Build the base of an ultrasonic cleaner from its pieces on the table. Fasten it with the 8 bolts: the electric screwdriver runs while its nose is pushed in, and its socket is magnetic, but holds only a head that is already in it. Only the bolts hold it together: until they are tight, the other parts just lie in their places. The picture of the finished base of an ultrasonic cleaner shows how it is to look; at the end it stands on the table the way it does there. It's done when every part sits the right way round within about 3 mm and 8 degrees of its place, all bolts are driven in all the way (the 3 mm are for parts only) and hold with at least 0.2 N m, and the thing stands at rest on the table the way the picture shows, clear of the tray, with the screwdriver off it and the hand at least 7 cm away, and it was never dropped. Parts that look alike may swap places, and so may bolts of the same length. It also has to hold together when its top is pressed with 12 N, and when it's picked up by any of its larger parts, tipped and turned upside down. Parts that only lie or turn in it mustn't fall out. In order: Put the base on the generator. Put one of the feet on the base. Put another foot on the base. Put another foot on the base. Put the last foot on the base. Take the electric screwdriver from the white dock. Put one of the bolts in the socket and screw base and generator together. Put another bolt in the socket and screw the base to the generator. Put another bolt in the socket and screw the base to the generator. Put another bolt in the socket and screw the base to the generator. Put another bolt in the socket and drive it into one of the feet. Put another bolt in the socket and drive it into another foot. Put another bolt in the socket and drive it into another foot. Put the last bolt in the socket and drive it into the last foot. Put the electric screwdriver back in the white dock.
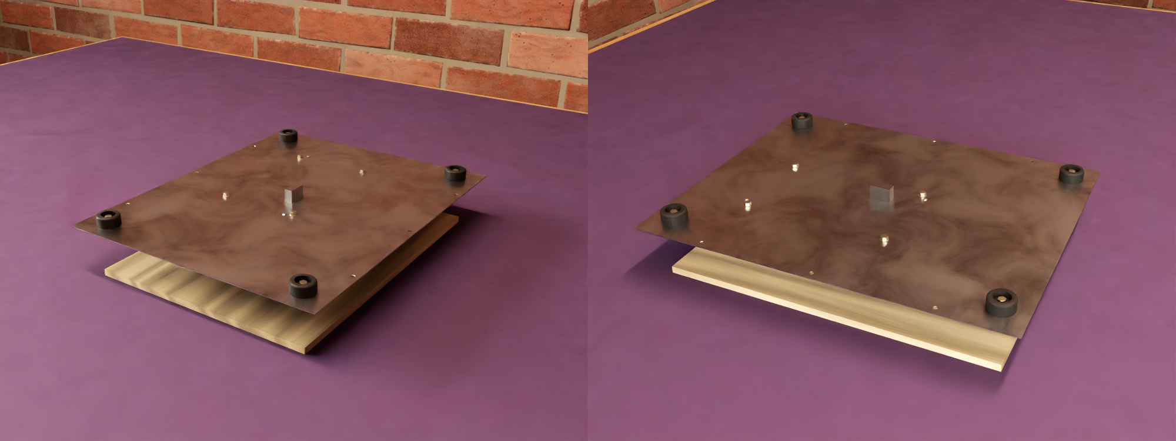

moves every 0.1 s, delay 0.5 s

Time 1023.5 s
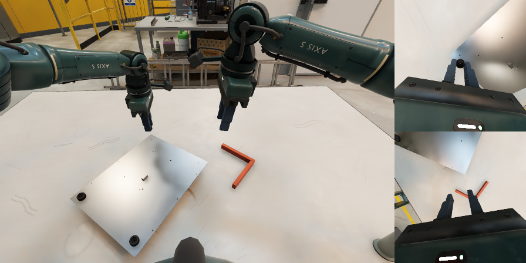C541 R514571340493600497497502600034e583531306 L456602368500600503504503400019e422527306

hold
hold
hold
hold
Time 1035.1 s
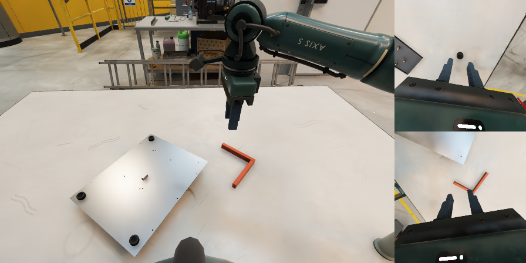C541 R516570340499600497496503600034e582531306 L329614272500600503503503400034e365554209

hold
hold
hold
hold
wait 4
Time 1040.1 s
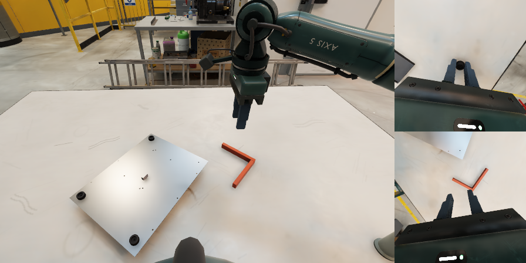C541 R525570340499600497496503600034e589531303 L329619272499600503504503400019e365553209

R549501502 L538492516
R539500502 L544496519e499500504
R526500501 L547498520
R515500501 L547499520
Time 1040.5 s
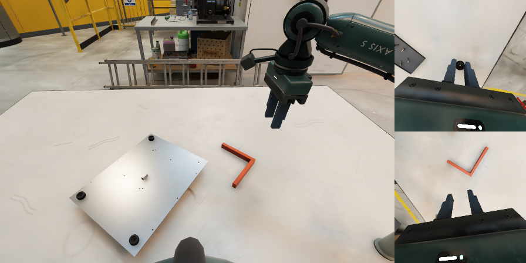C541 R547570341499600497496503600034e604532293 L333606273499600503504503400019e365553208

L548500519
L548499519e495495517
L548498520
L548498520
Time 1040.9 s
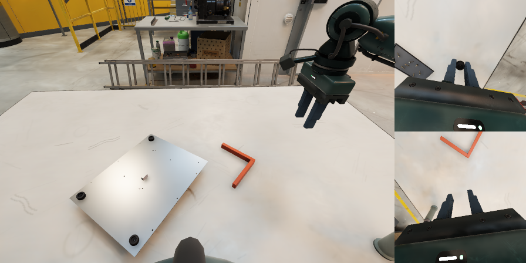C541 R564571342499600497496503600034e612534285 L351604281499600503504503400019e364553210

L548498519
L548498520
L548498521
L548498520
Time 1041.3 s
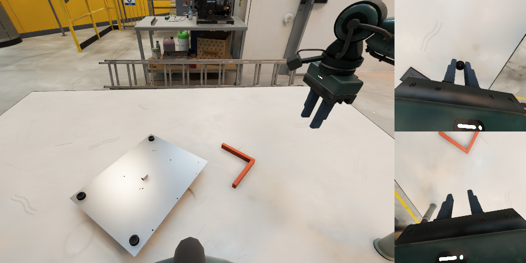C541 R566571342499600497496503600034e612534284 L372604290499600503504503400019e362549217

L547498520e505480545
L547498520
L548497520
L548498519e517481548
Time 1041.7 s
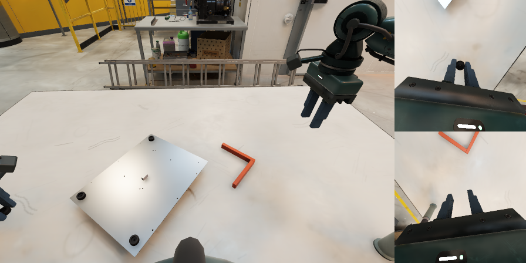C541 R566571342499600497496503600034e612534284 L393603298499600502504502400019e361542233

L548497520
L547497520
L547498519
L548498519
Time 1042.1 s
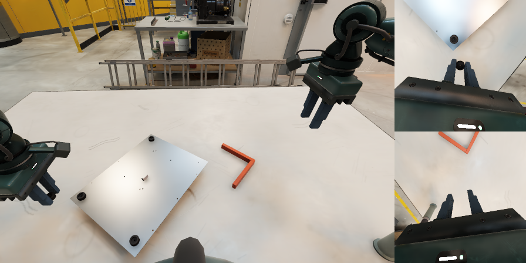C541 R566571342499600497496503600034e612534284 L414602307499600502504502400019e364534254

L548498519e535490539
L548498520
L547497520
L547498520
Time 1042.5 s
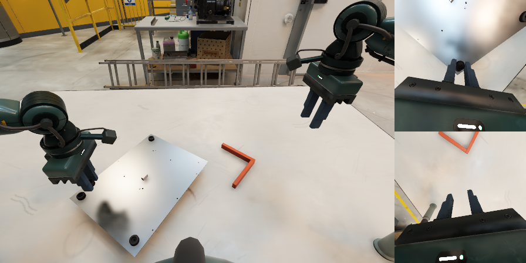C541 R566571342499600497496503600034e612534284 L435601315499600502504502400019e375528275

L548498521
L548499521
L548499520
L547499520e546501518
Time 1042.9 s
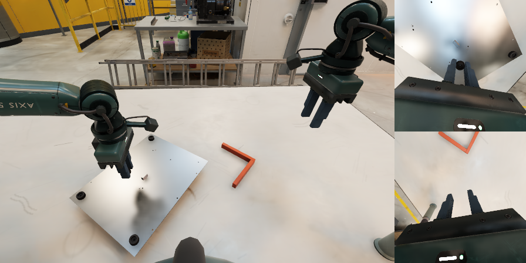C541 R566570342499600497496503600034e612534284 L456600323500600502504502400019e392524291

L547498520
L543501518
L535506515
L523509510
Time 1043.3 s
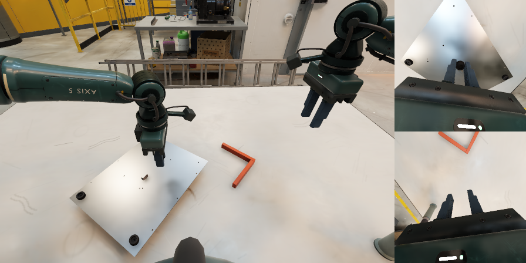C541 R566570342499600497496503600034e612534284 L477599332500600502504502400019e411526302

L511512505
L502510502
L499506500
hold
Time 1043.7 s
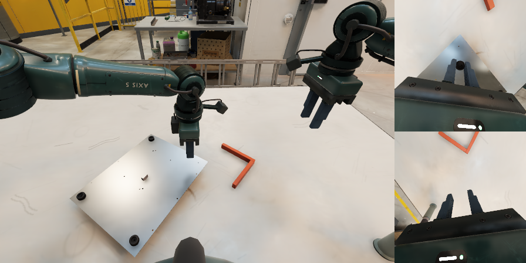C541 R566571342499600497496503600034e612534284 L495600340500600502504502400019e430529307

hold
hold
hold
hold
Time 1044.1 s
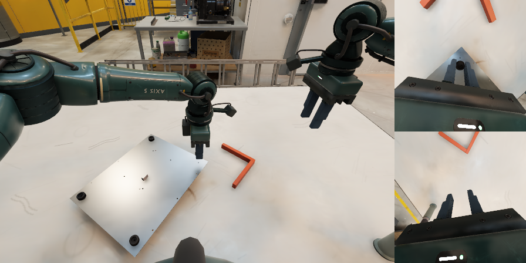C541 R566571342499600497496503600034e612534284 L498604341500600503504503400019e433531308

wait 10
L500502500
L500507500
L500512500
L500516500
L500516500
L500512500
L500508500
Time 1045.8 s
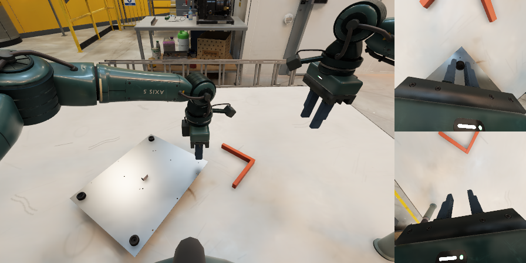C541 R566571342499600497496503600034e612534284 L498605341500600503504503400019e433532308

L500505500
L500503500
hold
hold
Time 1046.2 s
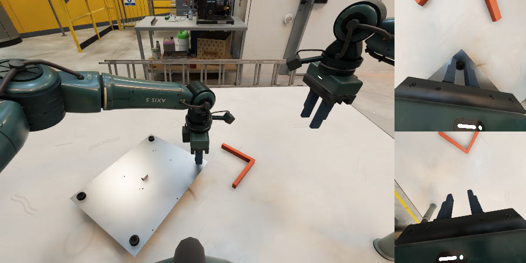C541 R566571342499600497496503600034e612534284 L498611341500600503504503400019e434535309

hold
hold
hold
hold
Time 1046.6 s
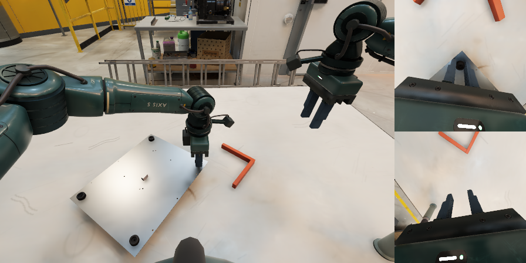C541 R566571342499600497496503600034e612534284 L498613341500600503504503400019e434536309

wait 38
L501500500
hold
L501500500
L501500500500500500515
L500500500500500500511
hold
hold
hold
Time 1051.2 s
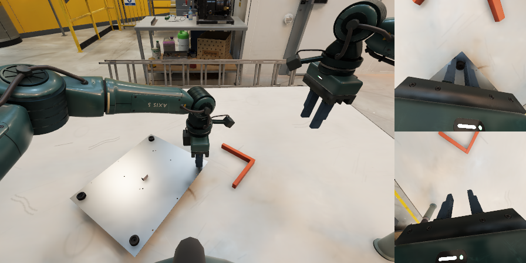C541 R566571342499600497496503600034e612534284 L498613341500600503504503400019e434536309

hold
hold
hold
L500500500500500500504
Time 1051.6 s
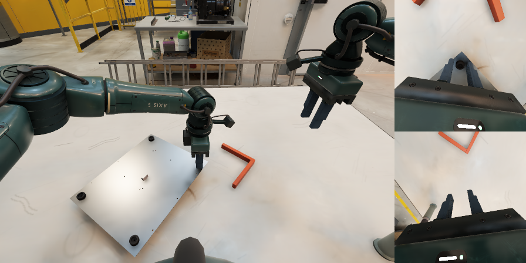C541 R566571342499600497496503600034e612534284 L498613341500600503504503400030e434536309

L500497500
L500493500
L500485500
L500478500
L500478500
L500482500
L501490500
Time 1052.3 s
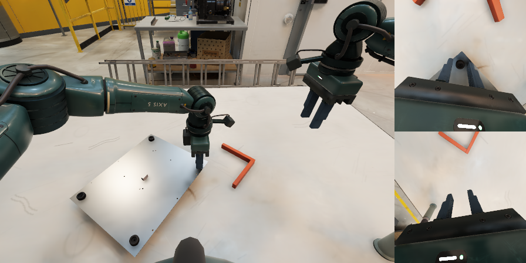C541 R566571342499600497496503600034e612534284 L498612341500600503504503400034e434536309

L500496500
hold
hold
hold
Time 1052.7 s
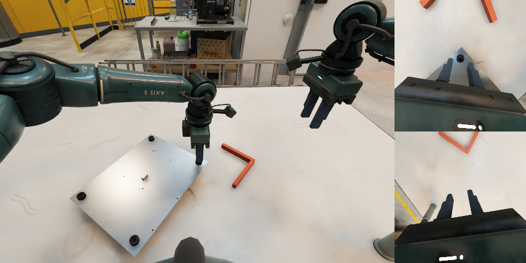C541 R566571342499600497496503600034e612534284 L498603341500600503504503400034e433531308

hold
B500502500
B500506500
L500500500 B500511500
B500516500
B500521500
B500525500
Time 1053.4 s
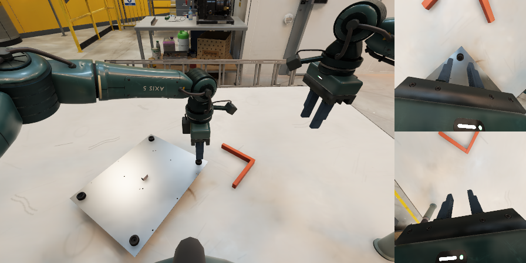C541 R566571342499600497496503600034e612534284 L498602341500600503504503400034e433531308

B500529500
B500532500
B500534500
B500535500
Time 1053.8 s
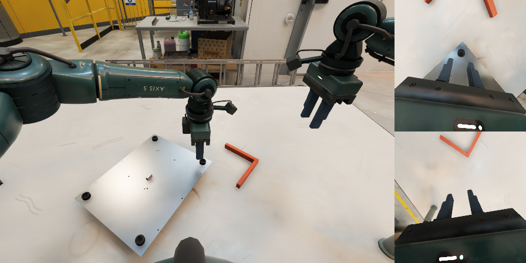C541 R566571342499600497496503600034e611534284 L498602341500600503504503400034e432531308

B500536500
B500537500
B501537500
B501536500
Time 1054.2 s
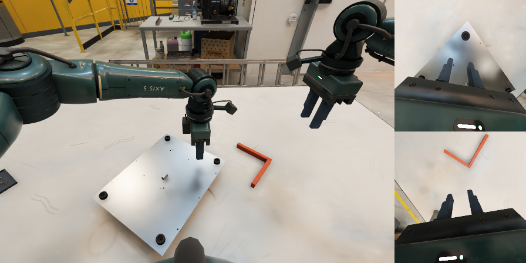C541 R566571342499600497496503600034e610534284 L498602341500600503504503400034e431531308

B500534499
B500531499
B500528500
B500524500
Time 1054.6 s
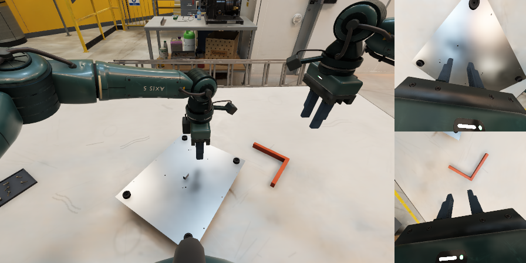C541 R566571342499600497496503600034e610534284 L498602341500600503504503400034e431531308

B500520500
B500515500
B500511500
hold
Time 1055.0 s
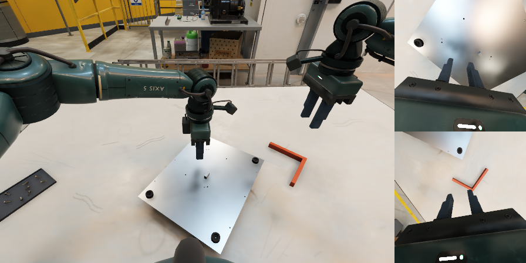C541 R566571342499600497496503600034e611534284 L498602341500600503504503400034e432531308

hold
hold
hold
hold
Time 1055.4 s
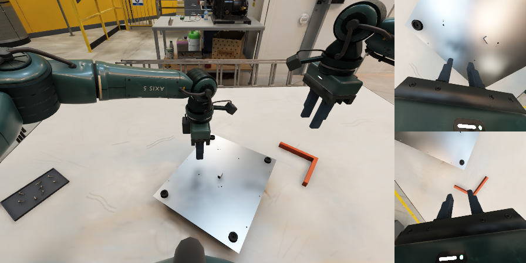C541 R566571342499600497496503600034e612534284 L498602341500600503504503400034e433531308

hold
hold
hold
hold
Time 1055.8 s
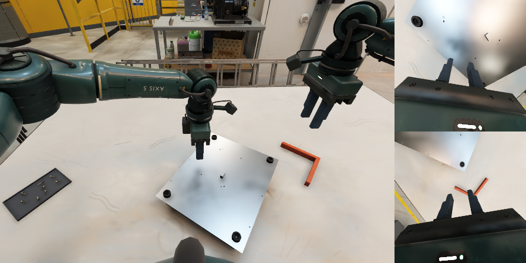C541 R566571342499600497496503600034e612534284 L498602341500600503504503400034e433531308

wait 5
R503500499500501500503 L497500500500499500510
R508500496 L491500499
R517499491500503500511 L480500497500497500539
R527499485500506500500 L466500496500494500500
R536498481500508500510 L455501495500492500540
R542498478500508500500 L450501494500491500538
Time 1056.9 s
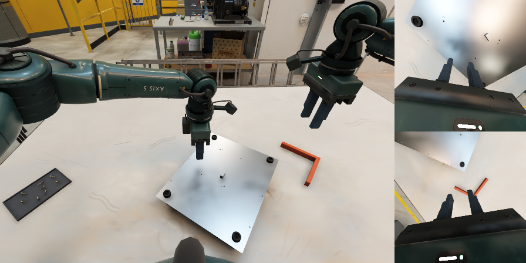C541 R566571342499600497497503600037e613534284 L498602341500600503504503400038e433531308

R545498476500509500500 L448501493500491500500
R546498476500509500500 L447501493500491500500
R546498476500509500500 L447502493500491500500e460496480
R545499477499509500500 L448501494499491501500
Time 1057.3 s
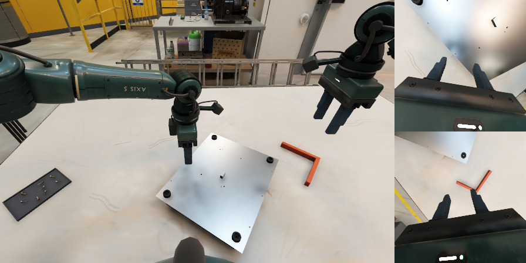C541 R577570336499600497504503600056e619535275 L484602339500600503512503401071e420529306

R545499477499509499500 L448501494499491501500
R545499477500509499500 L448501493500491500500
R545498476500509500500 L448501493500491500500
R546498475500509500500 L448501493500491500500
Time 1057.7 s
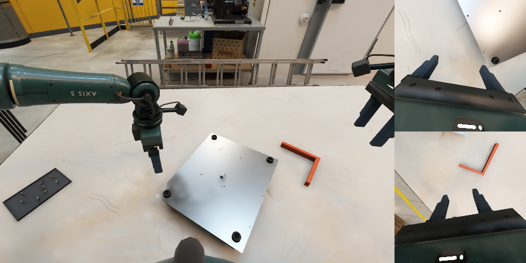C541 R597570326498600498518502598056e627538259 L462603337500600503525503403100e401528298

R546498476500509500500 L448502493499491501500
R544498477499509499500 L448502493499491501500e476502471
R545498477499509499500e500505482 L447501494500491500500
R544498477500509500500 L447501494500491500500
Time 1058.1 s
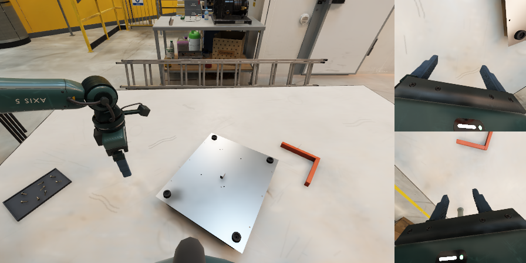C541 R617569316498600498531502595056e630540244 L440603334499600503538503408100e385529286

R545498477500509500500 L447501493500491500500e483505472
R545498477500509499500e500502490 L447500493500491501500
R545498477500509499500 L450502493500491501500
R545499477500509499500 L453503494500492500500e491505480
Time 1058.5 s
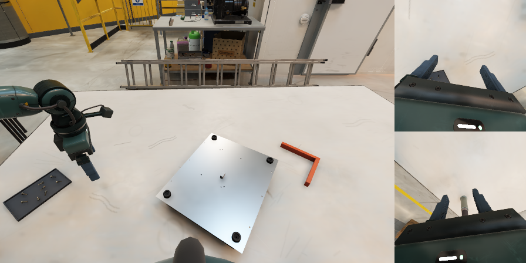C541 R637568306498600498543503590056e630541234 L417604332499600503550503414100e374531273

R535502482500507499500 L463501496500493500500
R519507489500504500500 L475501497500495501500
R507508496 L487501498
R502504500e500504501 L495500500
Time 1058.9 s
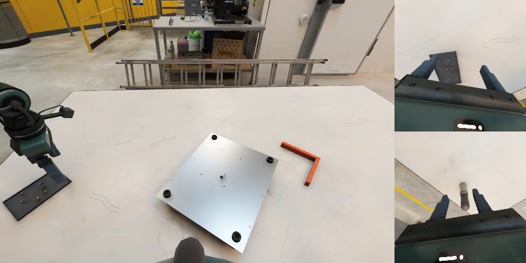C541 R656566295497600499555503583056e630541230 L395604329498600502562503421100e367533261

hold
hold
hold
R500500500
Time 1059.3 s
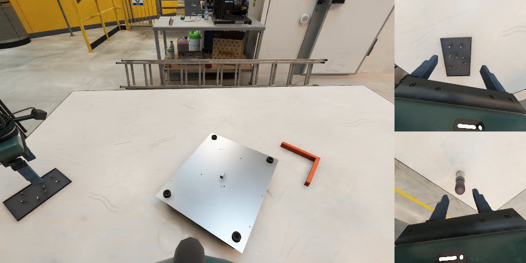C541 R666569290497600499561503579056e630541228 L383605327498600502567503426100e365534257

hold
hold
hold
hold
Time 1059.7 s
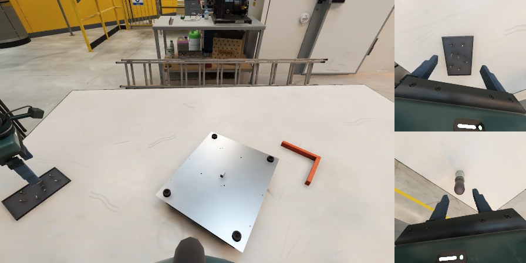C541 R666568290497600499561503579056e630541229 L383604328498600502567503426100e365534256

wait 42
R500500500500501499503 L500500500500499500487
R500504500 L499500499500495500500
R500510499500500500494 L498501498500490500461
R499519499 L497501498500482500500
R499528499 L496502498500474500460
R500532498500500500504 L495503497500470500461
R500530499 L494503497500470499460
R500528499 L494502497500470499460
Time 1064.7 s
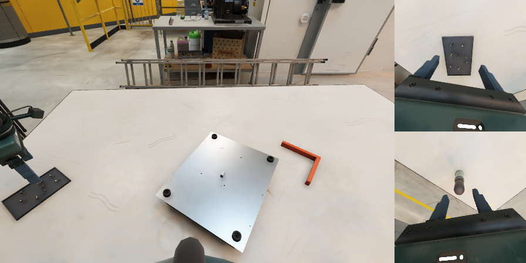C541 R666569290498600499562502579056e630541227 L382604327498600502571503429085e365534256

R500527500 L495502497500470500465
R500522500 L495503497500470501500
R500515500500500500460 L495503497500470500500e499498498
R500508500500500500460e500503500 L495503497500470500500
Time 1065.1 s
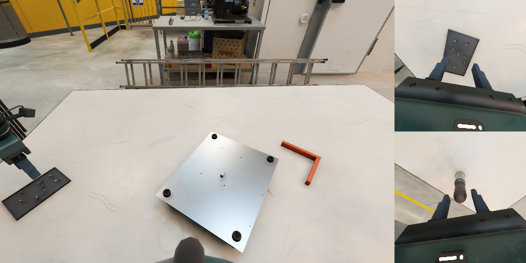C541 R666581289498600498561503579050e629542224 L381605327497600501592503461049e364535255

R500503500500500500460 L495503497500470500500e499500497
Re500505500 L495503496500470500500
L494502497500469500500e500497497
L494504496499469500500
